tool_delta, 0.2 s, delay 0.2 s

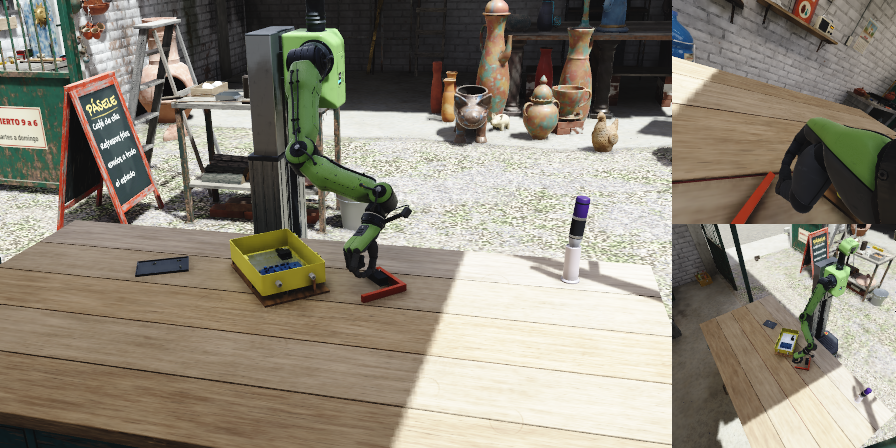R 49 772 1582, 5 97 -25, -73 -14 -67, 0, tips 18 41 106, 19 54 107, 7 45 66, -10 42 58. Base. Camera 1590, -1 37 93, 100 3 0

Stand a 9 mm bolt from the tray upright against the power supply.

R464423504508482521500t501502499i500498499m500500499r500500499 B500500500
